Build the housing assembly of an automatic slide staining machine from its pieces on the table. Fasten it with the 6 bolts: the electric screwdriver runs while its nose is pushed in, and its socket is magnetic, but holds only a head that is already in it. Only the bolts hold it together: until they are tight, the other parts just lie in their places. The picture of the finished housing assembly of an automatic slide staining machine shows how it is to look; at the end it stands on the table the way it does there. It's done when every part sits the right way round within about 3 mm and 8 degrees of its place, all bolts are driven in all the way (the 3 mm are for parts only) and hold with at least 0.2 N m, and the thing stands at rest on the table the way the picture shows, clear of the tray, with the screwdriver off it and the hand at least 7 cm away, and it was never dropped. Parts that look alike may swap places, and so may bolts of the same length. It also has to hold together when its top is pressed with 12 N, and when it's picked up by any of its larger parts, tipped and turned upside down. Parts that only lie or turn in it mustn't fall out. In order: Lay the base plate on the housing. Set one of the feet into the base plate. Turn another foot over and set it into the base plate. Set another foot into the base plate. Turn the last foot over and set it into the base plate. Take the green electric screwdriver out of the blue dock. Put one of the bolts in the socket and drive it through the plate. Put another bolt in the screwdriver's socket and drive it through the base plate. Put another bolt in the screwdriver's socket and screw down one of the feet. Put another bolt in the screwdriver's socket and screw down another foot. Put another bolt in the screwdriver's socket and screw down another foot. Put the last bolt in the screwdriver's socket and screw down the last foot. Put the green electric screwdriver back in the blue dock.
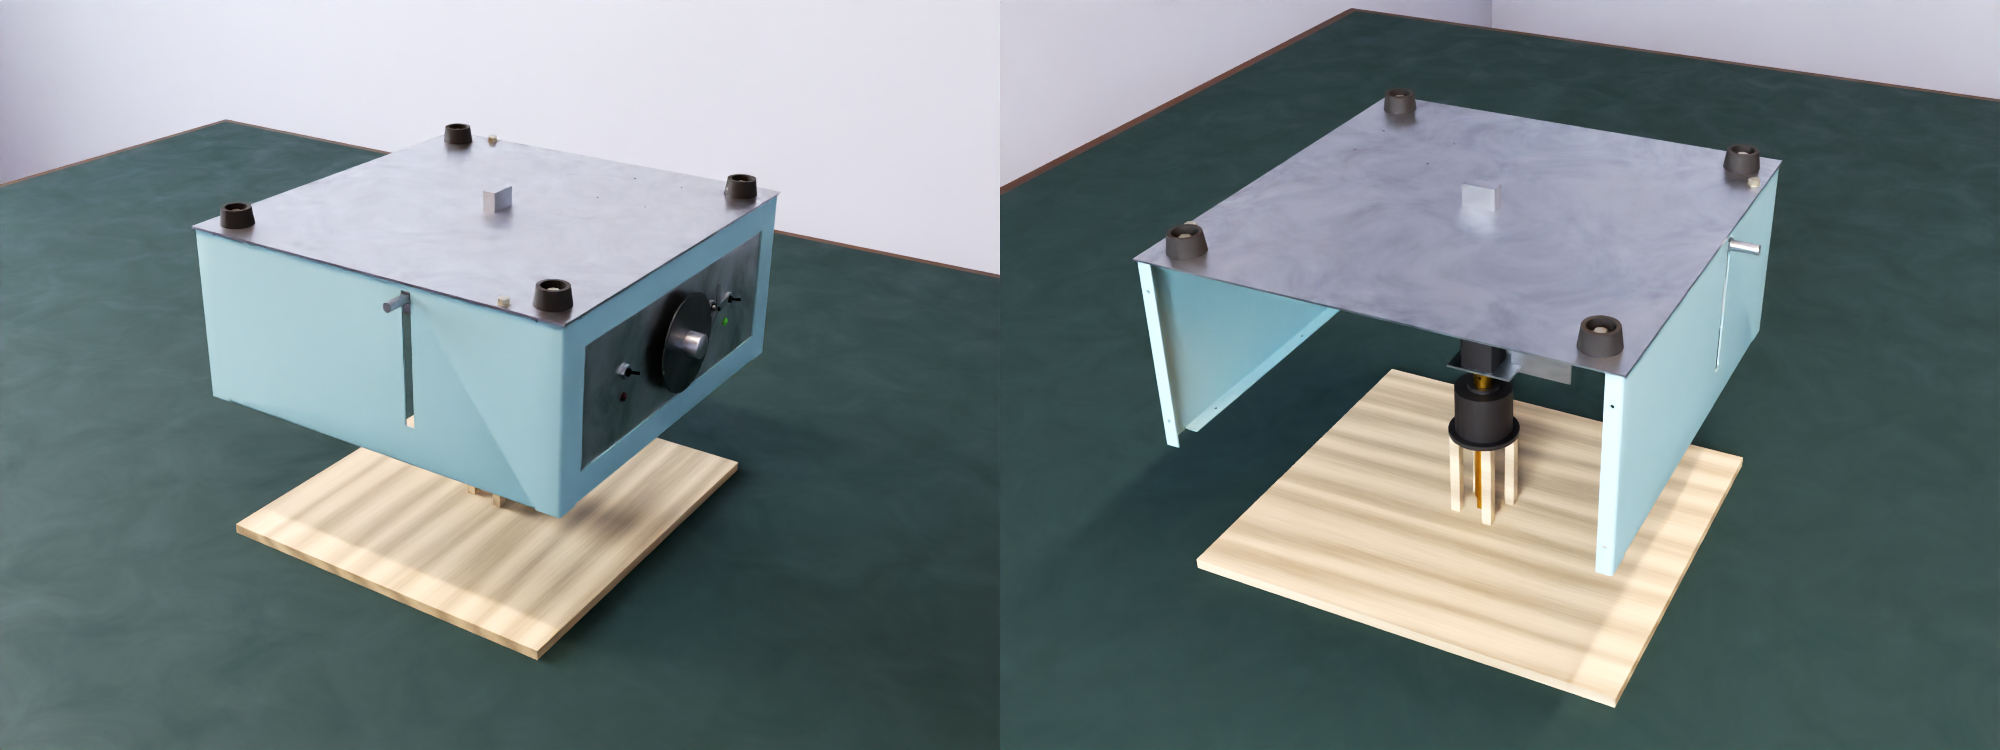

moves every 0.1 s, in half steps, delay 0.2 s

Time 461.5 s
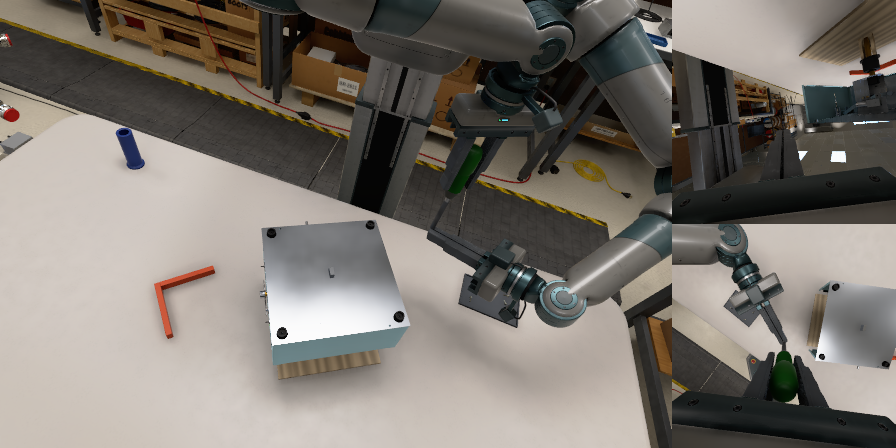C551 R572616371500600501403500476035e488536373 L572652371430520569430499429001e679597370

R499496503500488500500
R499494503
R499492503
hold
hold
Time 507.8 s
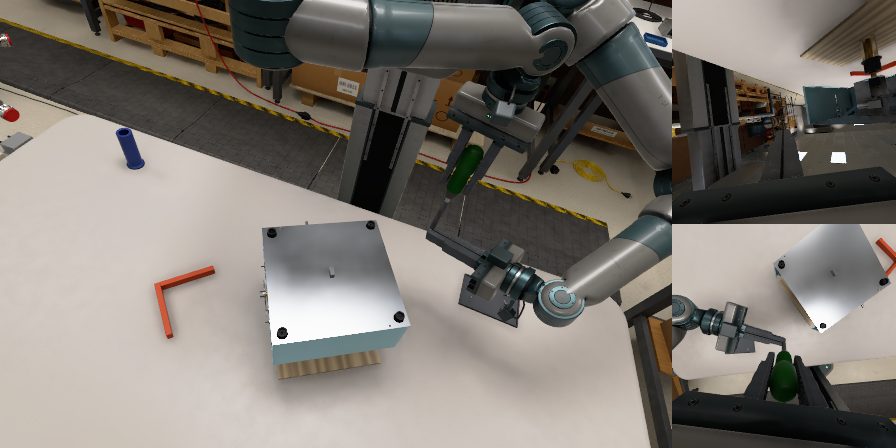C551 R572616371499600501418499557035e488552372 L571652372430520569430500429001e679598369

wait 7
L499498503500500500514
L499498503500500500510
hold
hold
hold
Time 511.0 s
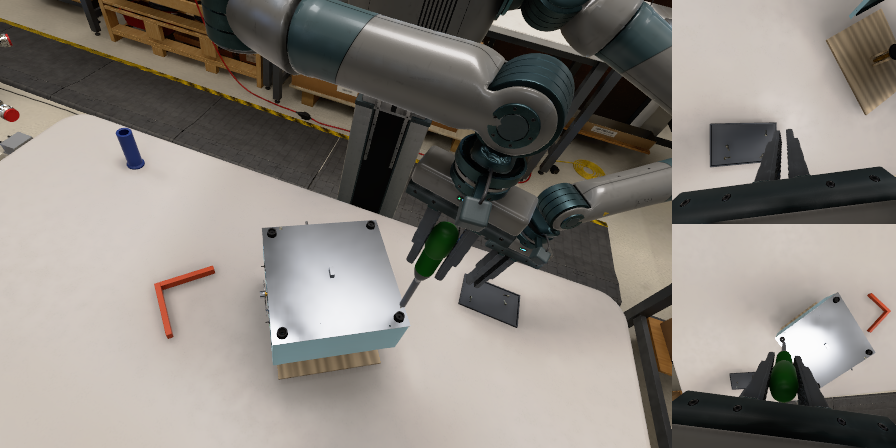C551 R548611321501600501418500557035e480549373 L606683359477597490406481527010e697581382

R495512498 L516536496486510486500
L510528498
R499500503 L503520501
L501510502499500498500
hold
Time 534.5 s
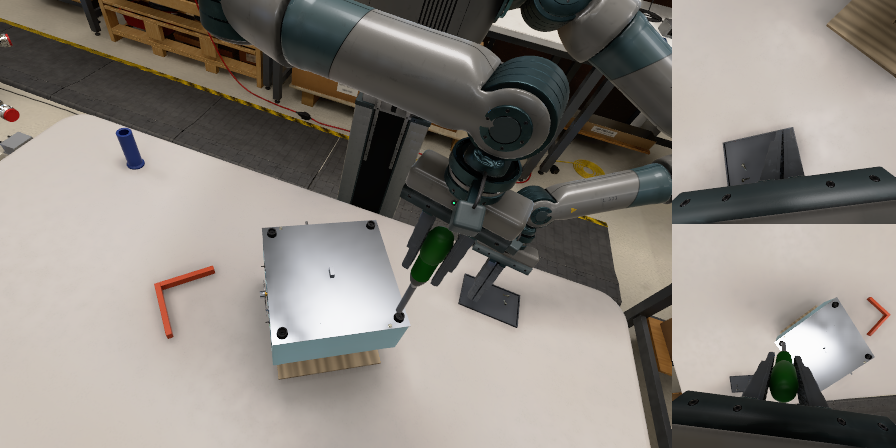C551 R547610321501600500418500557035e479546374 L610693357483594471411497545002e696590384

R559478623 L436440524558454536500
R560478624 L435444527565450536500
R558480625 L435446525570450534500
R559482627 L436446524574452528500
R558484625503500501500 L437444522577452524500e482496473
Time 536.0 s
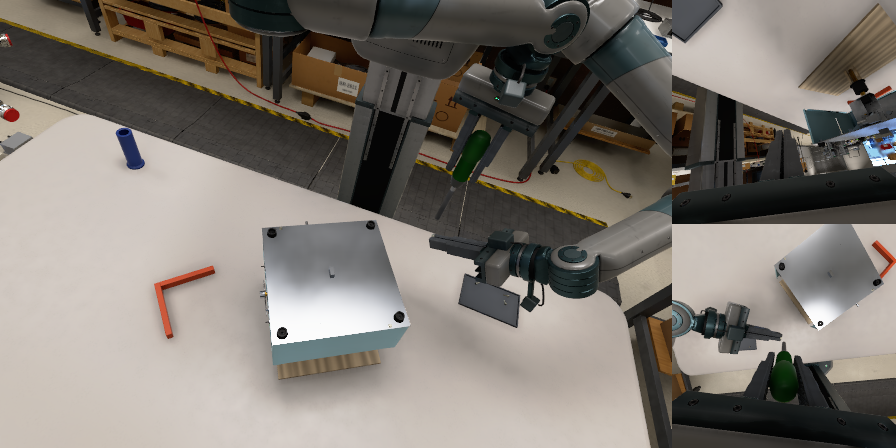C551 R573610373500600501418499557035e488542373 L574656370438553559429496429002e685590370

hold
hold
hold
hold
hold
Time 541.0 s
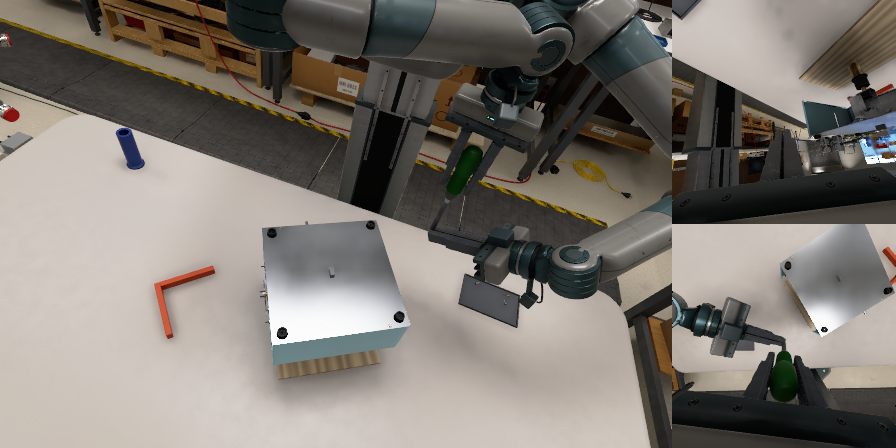C551 R572617371500600500411500545035e487547373 L572652370438550561430500429000e684590369

R499500503498400501500 L499496503
R499498503500400500500
R499496503500402500500
R498498501500434500500
R498500501500476500500
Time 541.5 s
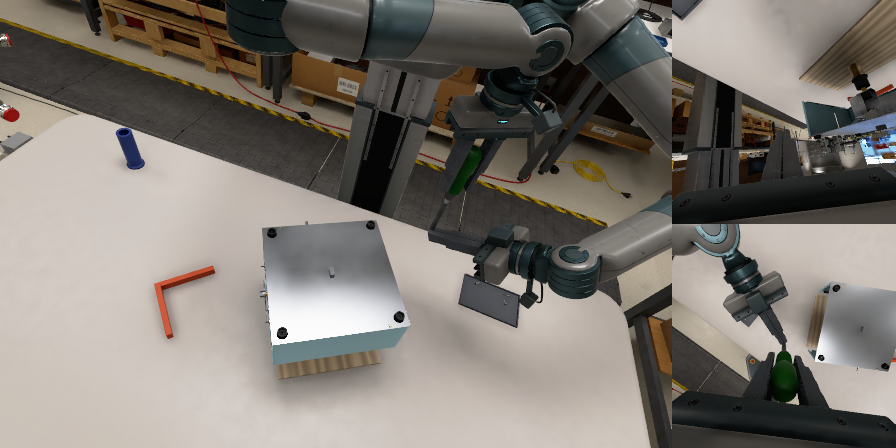C551 R572617371500600501403500475035e487548373 L572652370438550561430500429000e684590369

R499500503499502498500
R499498503
hold
R499496503
hold
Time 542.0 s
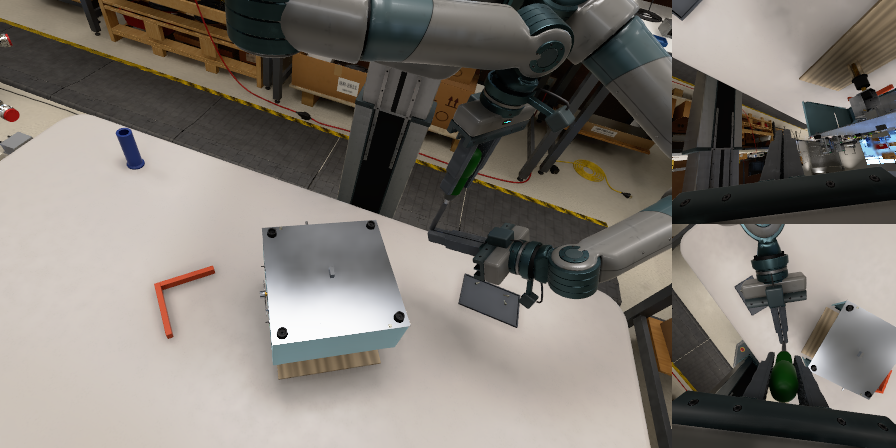C551 R572617371500600501412500452035e487548373 L572652370438550561430500429002e684590369

hold
hold
hold
hold
hold
hold
hold
hold
R499496503
R499494503
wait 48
L499500503500500500514
L499500503500500500509
hold
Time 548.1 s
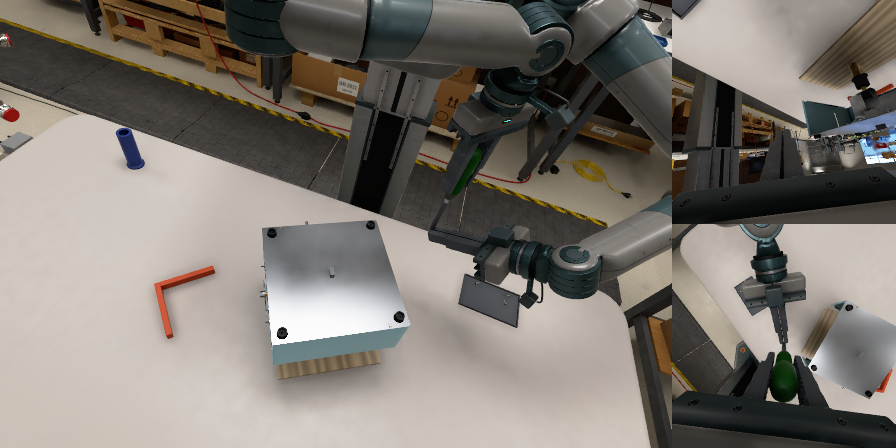C551 R571616371500600501412500452035e487548373 L572652370438550561430500429002e684590369

hold
L502498499
L513498490
R500492504 L528500480496502502500
R499478503 L541506474487506505500
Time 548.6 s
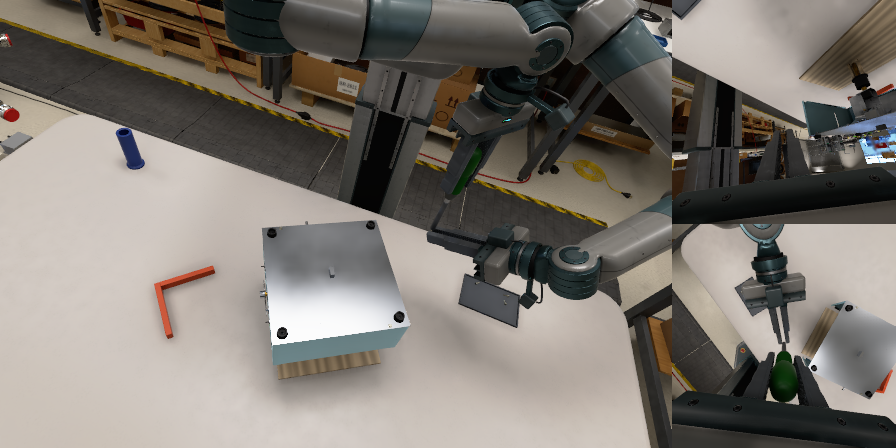C551 R572616370500600501412501452035e487548373 L572652370438549561430500429011e684590369

R495466498 L551514477475516513500
R479460487 L557522481457528522500
R457462470 L557528487442540528500e521484515
R430470451 L553532491433550532500
R410480435 L549532493429556533500
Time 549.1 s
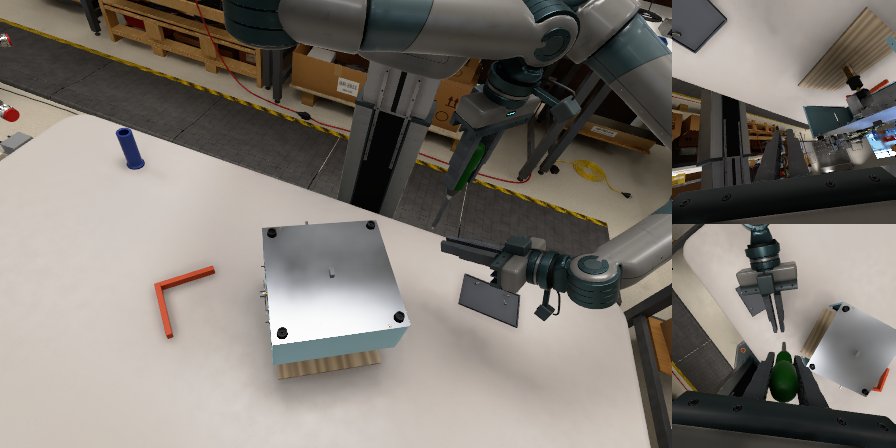C551 R571612370500600501412500452035e486546373 L581654365439553559425486435011e687588372

R400488425 L547530494429562533500
R398494421 L547526494429564533500
R396496422499500503500 L545524494431566531500
R394496421 L543524495432568530500
R392496421 L540524497435572527500
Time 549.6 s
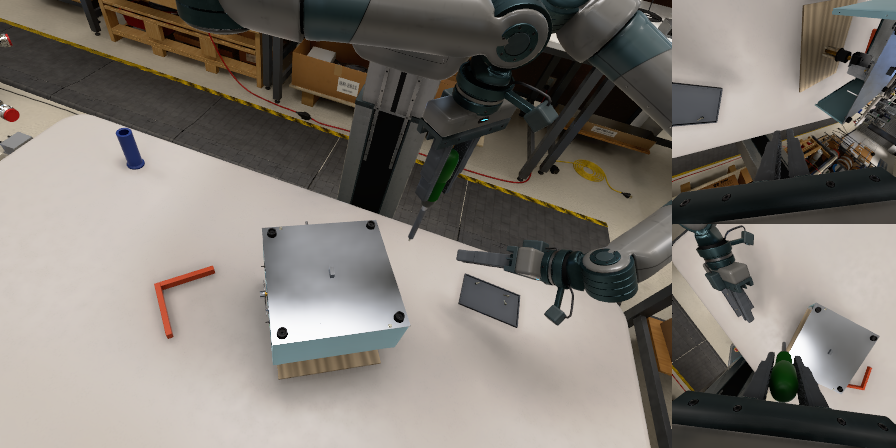C551 R554609356501600501412501452035e471545376 L592661363447567552418445486011e692585375

R391494420 L538524497437574526503
R391496420 L537522495440576523500
R394496421 L539520495442578522496
R395498420 L539520495443582519500e509486505
R395498420 L540522497447584518500
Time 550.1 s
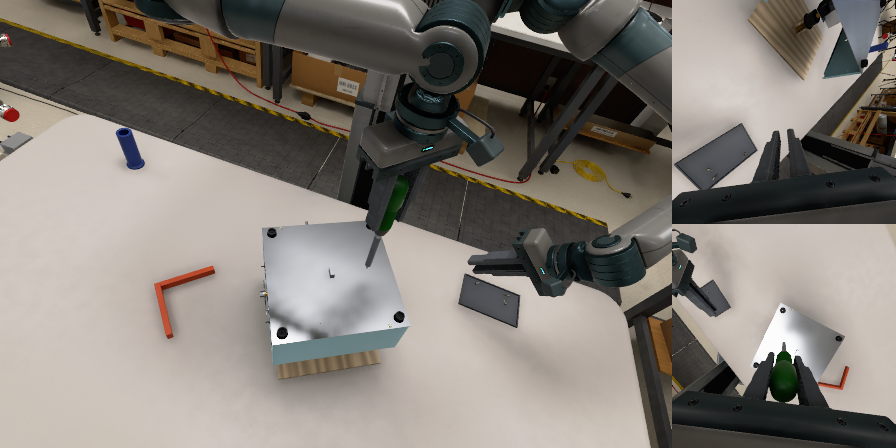C551 R531608338500600501412501452035e457546380 L601667361456579542442439554014e695583379

R396500422 L540520497448584515500
R400504425 L542520496451586512500
R407510432 L542520496453586511500
R421516444 L542520496456588508500
R443518463 L542522496457590507500
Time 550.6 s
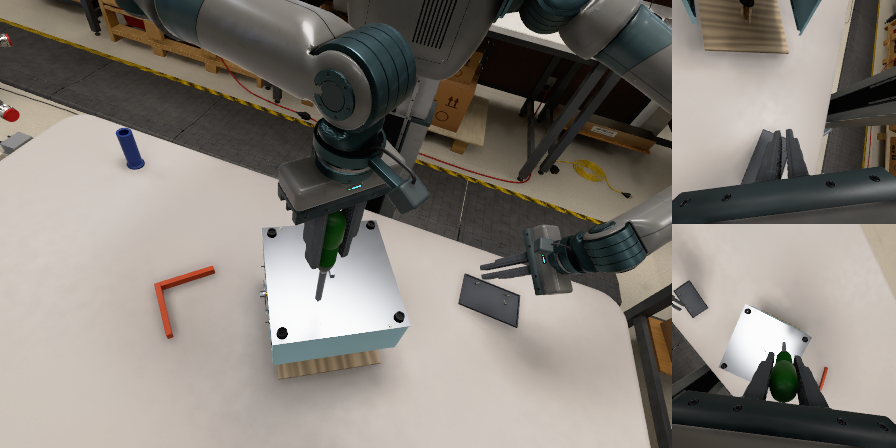C551 R509609321500600501412501452035e451547383 L609672360468589532496465594009e698580381

R465520478 L540522497460592503500
R484518492 L542524496462594503500
R493516499 L543524495465594499500
L547524494466594497500
L549526493469594493500
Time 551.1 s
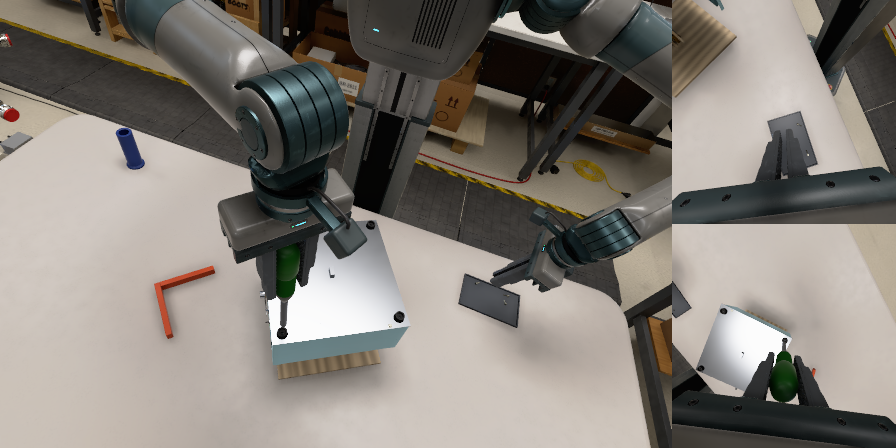C551 R498614312500600501412500452035e450549383 L618677358481596520558495581009e700578384

L549528493473592492500
L547534494476588490500
L545536494481578491500
L540536497485566491500
L532536498490546491500
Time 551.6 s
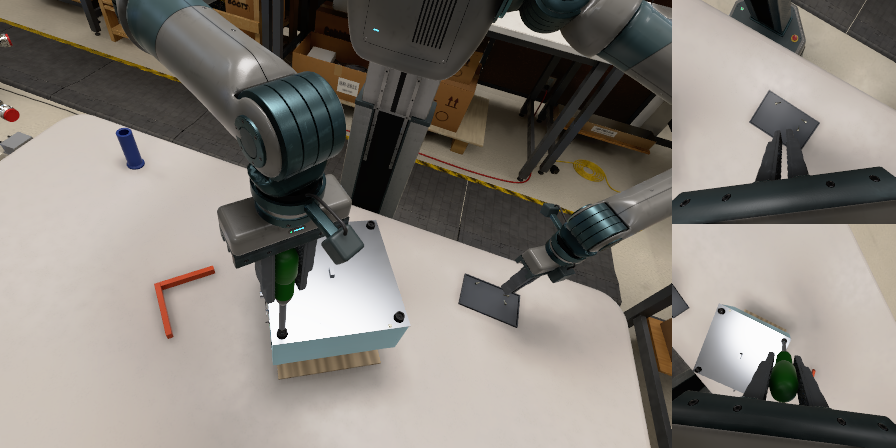C551 R498615312500600501412500452035e450550383 L628683356494600507597504526009e701578386

L520532501493528494500e493508494
L510528502
L503520501
L501512502
hold
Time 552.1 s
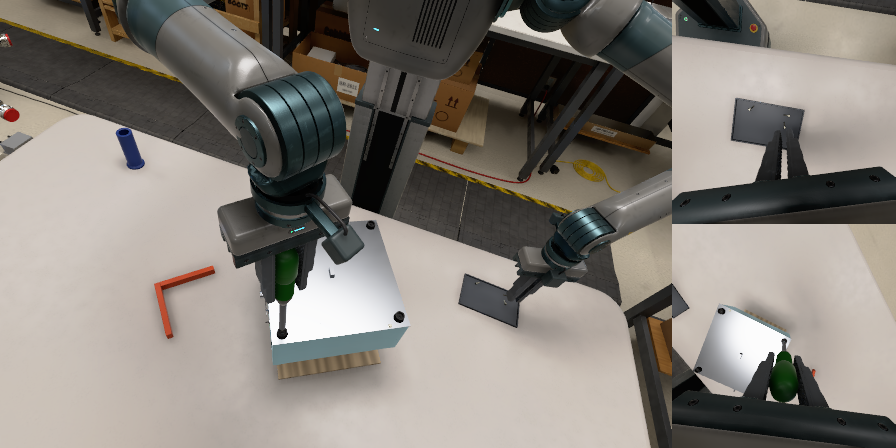C551 R498615312500600501412500452035e450550383 L635691355500600501600500492009e701579386

L499500503
hold
hold
R499496503
hold
hold
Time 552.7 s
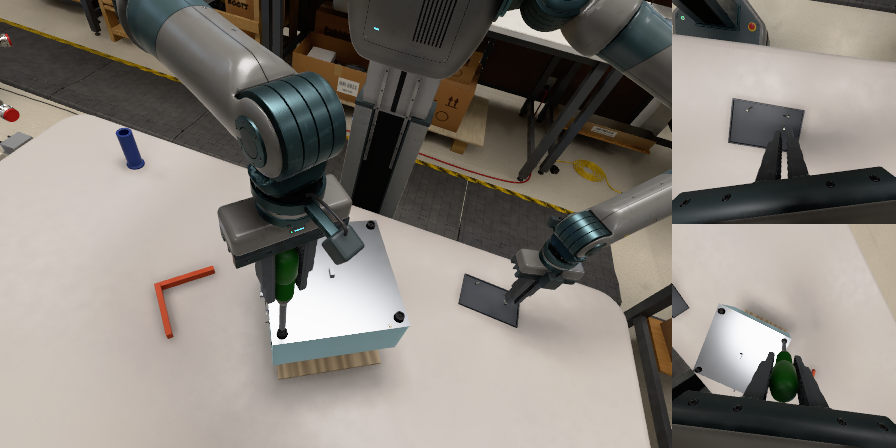C551 R498615312500600501412500452035e450550383 L635693355500600500600500492009e700580385

hold
hold
hold
hold
hold
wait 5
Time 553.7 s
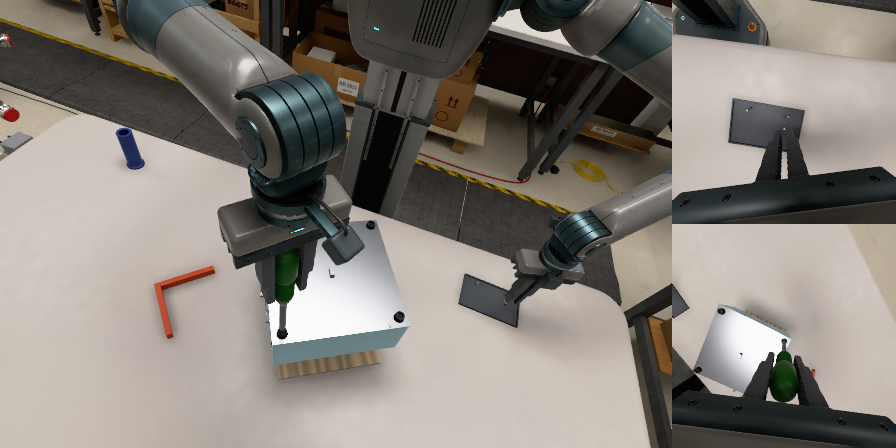C551 R498615312500600501412500452035e450550383 L635693355500600500600500492009e700580385

hold
hold
hold
hold
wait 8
R499498503
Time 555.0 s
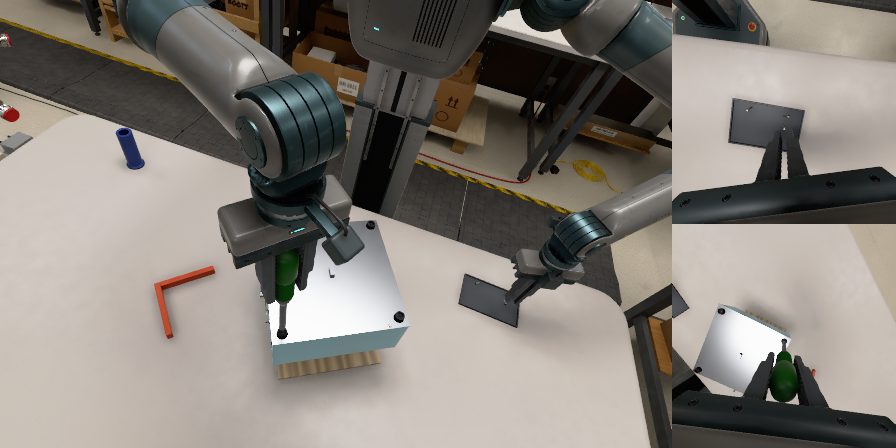C551 R498615312500600501412500452035e450550383 L635693355500600500600500492009e700580385

hold
R499502503
R499504503
R499506503
R499506503
R499506503
R500506504
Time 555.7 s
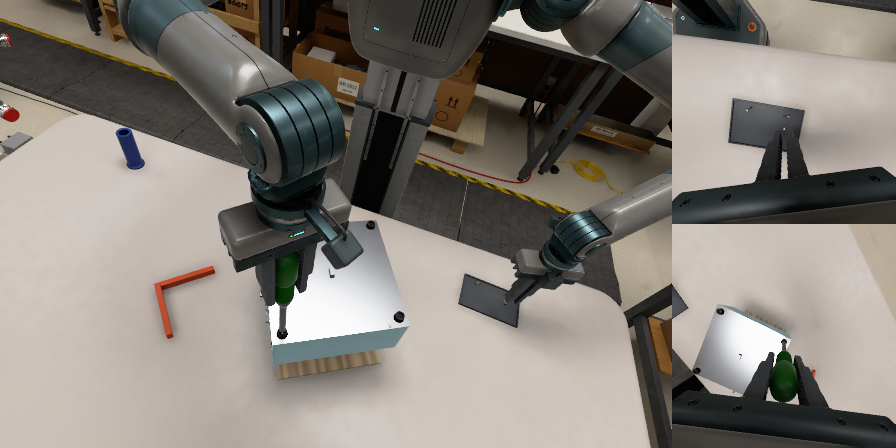C551 R498617312500600501412500452035e451551383 L635693355500600500600500492009e700580385

R498504505
R498506505
R498506505
R500506504
hold
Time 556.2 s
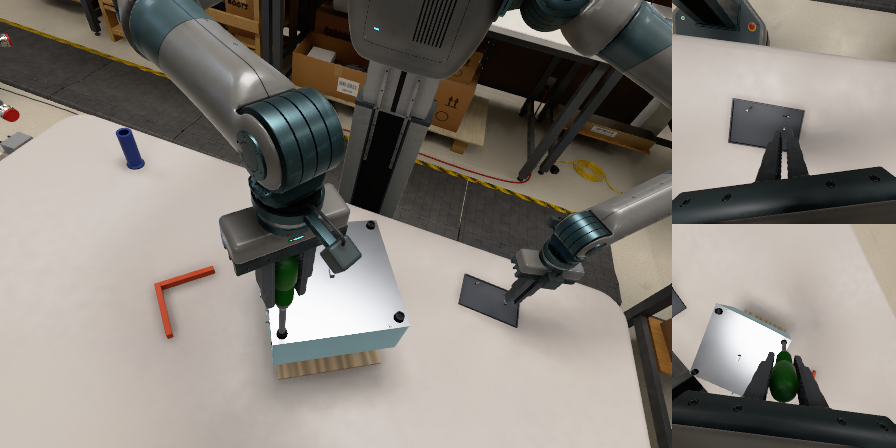C551 R498619312500600501412500452035e450552383 L635693355500600500600500492009e700580385

R499496503
hold
hold
hold
hold
hold
